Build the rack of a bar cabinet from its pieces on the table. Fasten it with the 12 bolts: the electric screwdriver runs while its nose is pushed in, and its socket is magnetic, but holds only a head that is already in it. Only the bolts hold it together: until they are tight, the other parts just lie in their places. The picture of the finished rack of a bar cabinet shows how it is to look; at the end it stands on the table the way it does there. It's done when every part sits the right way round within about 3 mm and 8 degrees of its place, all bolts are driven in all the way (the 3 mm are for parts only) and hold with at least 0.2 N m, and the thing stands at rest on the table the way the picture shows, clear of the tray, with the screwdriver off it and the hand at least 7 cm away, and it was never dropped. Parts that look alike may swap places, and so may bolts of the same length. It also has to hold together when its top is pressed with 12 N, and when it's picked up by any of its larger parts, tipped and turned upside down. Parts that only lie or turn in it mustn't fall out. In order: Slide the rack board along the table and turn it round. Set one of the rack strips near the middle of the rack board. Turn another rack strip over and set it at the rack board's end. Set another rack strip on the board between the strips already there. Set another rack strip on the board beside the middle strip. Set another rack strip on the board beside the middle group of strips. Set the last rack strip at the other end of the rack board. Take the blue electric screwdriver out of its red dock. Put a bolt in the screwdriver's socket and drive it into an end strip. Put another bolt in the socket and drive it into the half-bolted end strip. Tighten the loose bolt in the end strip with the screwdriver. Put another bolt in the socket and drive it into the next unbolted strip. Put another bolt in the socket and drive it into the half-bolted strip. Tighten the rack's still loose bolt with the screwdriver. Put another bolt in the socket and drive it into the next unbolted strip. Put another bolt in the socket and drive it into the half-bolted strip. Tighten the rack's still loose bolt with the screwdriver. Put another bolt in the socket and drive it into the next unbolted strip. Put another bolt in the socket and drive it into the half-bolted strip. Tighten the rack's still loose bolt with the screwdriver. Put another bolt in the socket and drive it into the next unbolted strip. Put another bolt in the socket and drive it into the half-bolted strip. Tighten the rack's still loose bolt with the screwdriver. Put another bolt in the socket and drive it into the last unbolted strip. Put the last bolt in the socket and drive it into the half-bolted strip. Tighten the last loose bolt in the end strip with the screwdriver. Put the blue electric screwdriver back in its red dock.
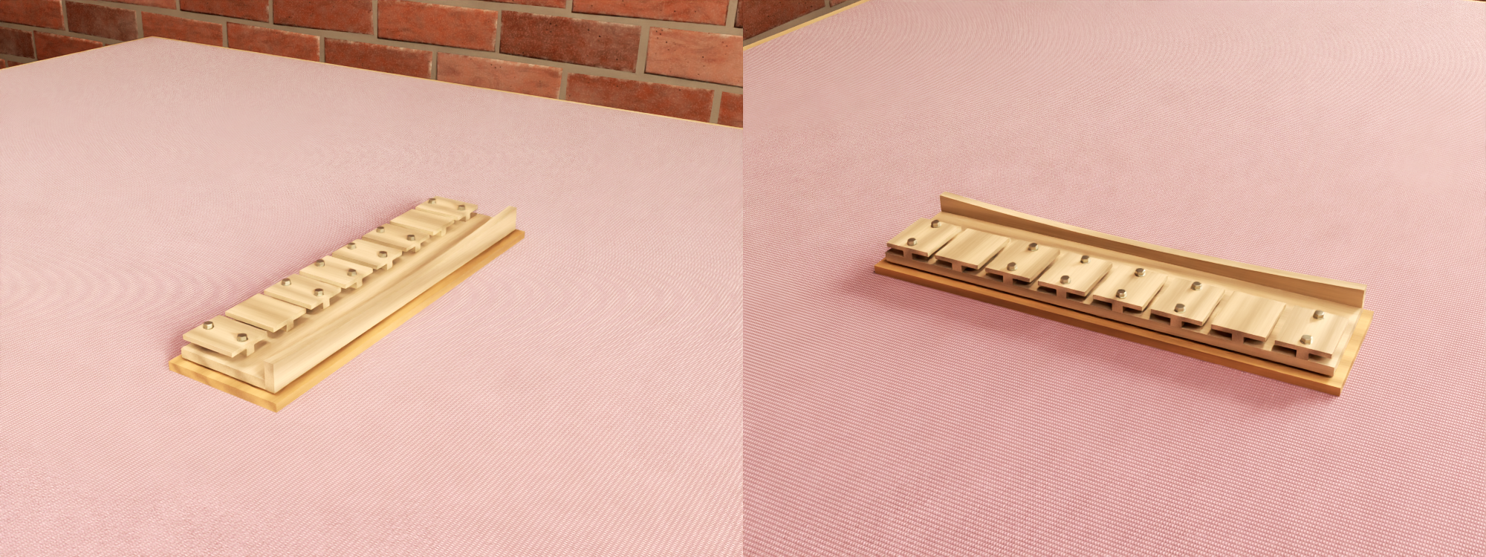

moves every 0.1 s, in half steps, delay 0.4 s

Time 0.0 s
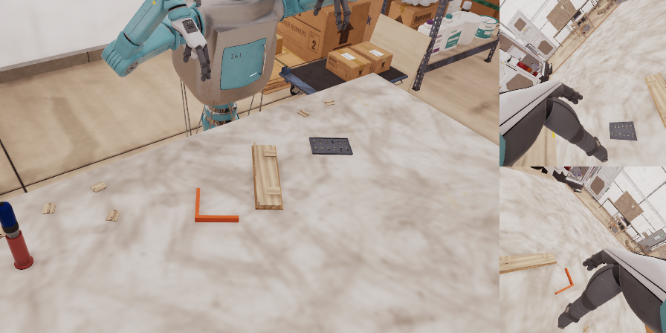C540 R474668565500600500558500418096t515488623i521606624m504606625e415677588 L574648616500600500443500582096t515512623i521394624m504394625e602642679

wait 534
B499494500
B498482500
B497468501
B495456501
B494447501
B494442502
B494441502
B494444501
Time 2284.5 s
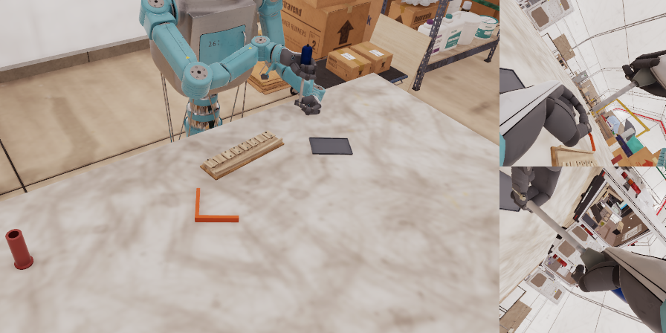C540 R567691604537502407593497537000t536563603i520536570m506535569e472696593 L561731617421476444442501582000t518459606i519447608m506456569e547738724

Rm500510489 L500500500
hold
hold
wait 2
Rm499509489
hold
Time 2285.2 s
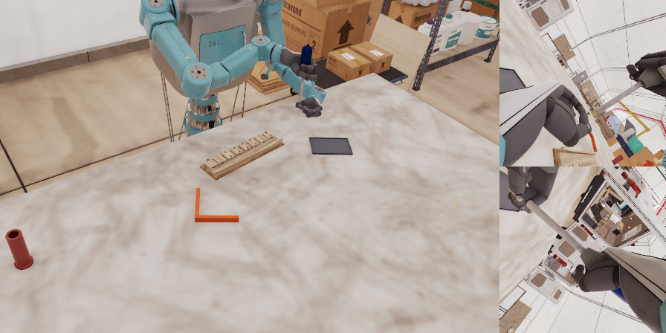C540 R567691604537502407593497537000t536563603i520536570m505535569e472696593 L562733616420476444442501582000t518459606i519447608m506456569e547738722

hold
hold
hold
hold
Rm500509489
hold
hold
hold
Rm501509489
hold
hold
hold
hold
hold
hold
hold
hold
hold
hold
Rm500510489
hold
hold
hold
hold
Rm499509489
hold
hold
hold
hold
hold
hold
Rm500509489
hold
hold
Rm501509489
hold
hold
hold
hold
hold
hold
hold
hold
hold
hold
Rm500510489
hold
hold
hold
hold
Rm499509489
Ri501511486
hold
hold
hold
hold
Rm501509489
Ri502511486
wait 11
Ri502511486
hold
hold
hold
hold
hold
hold
Rm500510489
hold
hold
hold
L499498502
L497494505500496500500
L495490509500494500500
L493488508498494499500
Rm499509489 L495488504
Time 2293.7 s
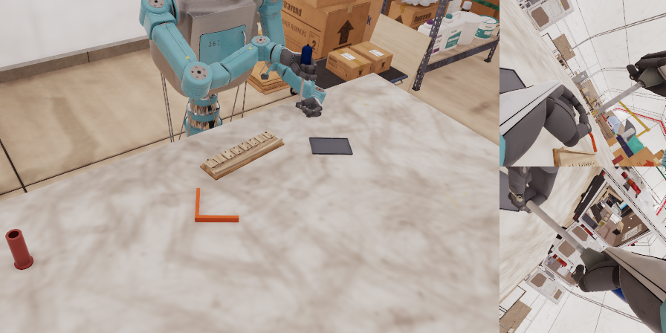C540 R567691604537502407593497537000t536563603i520536570m506535569e472696593 L562733616420476444442501582000t518459606i519447608m506456569e547738722

L496490503500498500500
L499494502
hold
L501498498
L501496498
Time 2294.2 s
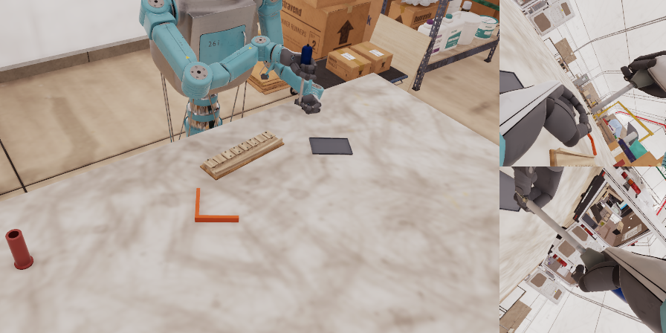C540 R567691604537502407593497537000t536563603i520536570m505535569e472696593 L561730617423476442439502579000t518459606i519447608m506456569e545738725

Rm500509489
L498496499
Ri503511486
Rm501510489 L499498502
L501498503
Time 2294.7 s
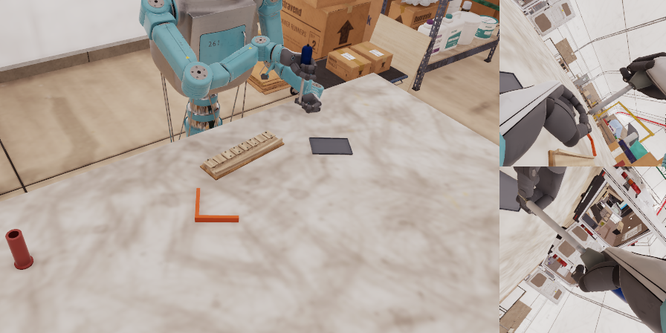C540 R567691604537502407593497537000t536563603i520536570m505535569e472696593 L561729617423476441439502579000t518459606i519447608m506456569e545738725

hold
L500498500
hold
Ri502511486 L499502502
L497508501
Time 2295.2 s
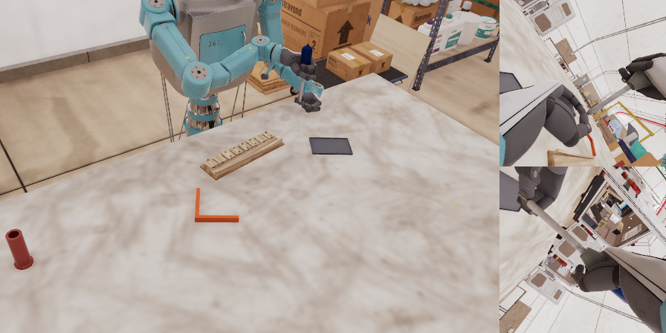C540 R567691604537502407593497537000t536563603i520536570m506535569e472696593 L561728617423476441439502579000t518460606i519447608m506456569e545738726

Ri501511486 L498512499
L500512500
L501512498
Rm499509489 L504510493
L506506490
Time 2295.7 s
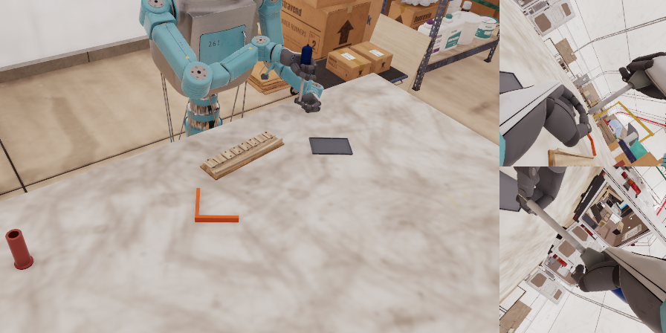C540 R567692604537502407593497537000t536563603i520536570m506535569e472696593 L560729617423476441439502579000t518460606i519447608m506456569e545738726

Lt500499499
L501500498
hold
hold
hold
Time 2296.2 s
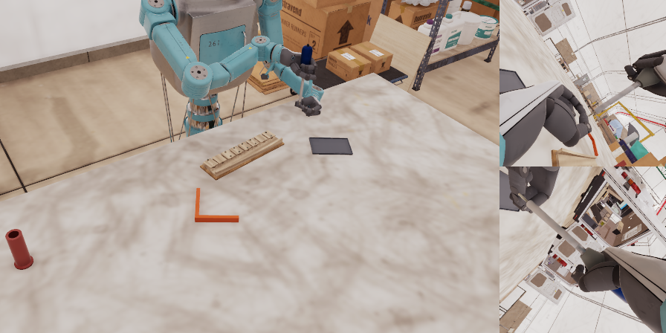C540 R567691604537502407593497537000t536563603i520536570m505535569e472696593 L561732616423476441439502579000t518459606i519447608m506456569e545739723

Rm500509489
L500500500
hold
Rm501509489
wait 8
Rm500509489
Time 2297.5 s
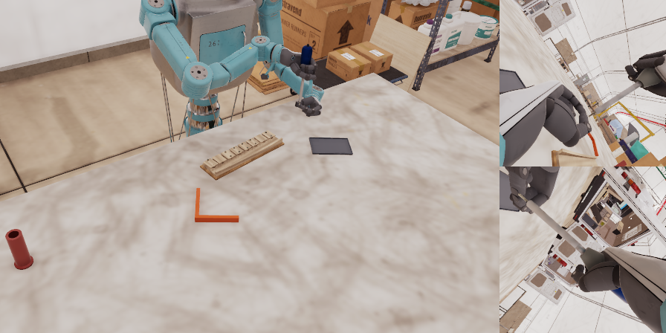C540 R567691604537502407593497537000t536563603i520536570m506535569e472696593 L561732616423476441439502579000t518459606i519447608m506456569e545739723

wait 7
Rm499509489
hold
L502500501t501497498i501503498m500500501
R497496498 L503502504t501492496i501508496m500500499
R490496492 L506504506t502487492i503512492m500500498
R483494486 L511508509t502486491i503512492m500500497
R470496479m500509489 L516508513501500498500t502485491i503513492m500500497
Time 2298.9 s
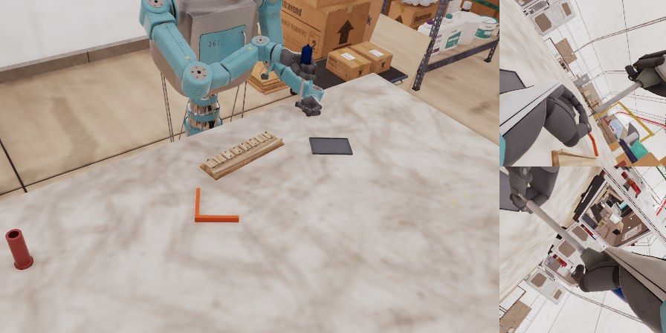C540 R567691604537502407593497537000t536563603i520536570m505535569e472696593 L561732616423476441439502579000t518459606i519447608m506456569e545739723

R456500469501502498500e456498471 L517506519502500497500m500500497
R441506458501504498500m501509489 L518502521506500494500t502486491i503512492
R431512448i502511486 L519496524509500489500t501493494i501506495m500500502
R422514443502504501500e411500467 L518494529511500483500t500502498i500498499m500502504e536482543
R417516443502506501500 L518492533516500479500t500506500i499493500m500500507
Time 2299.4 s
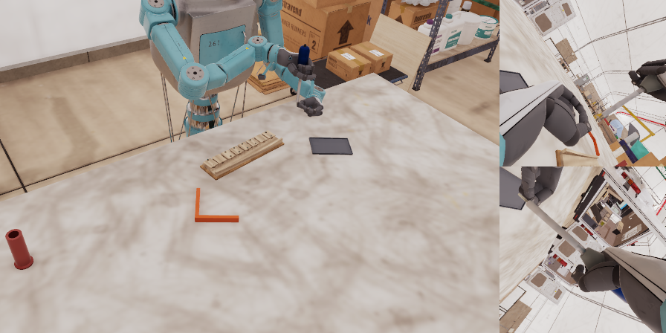C540 R563691601537502407593497537000t536563603i520536570m505535569e468696590 L564733618423476441439502579000t518458606i519449607m506456567e546738724

R417516443502506501500e403494476 L520488534518502476500
R416518445500506500500 L519488536519502474500m500499504
R415520444500506500500e396488490 L517486535519500474500
R417520443502506501500 L516486534519500474500m500500502
R419518444502506501500 L517486532518500476500
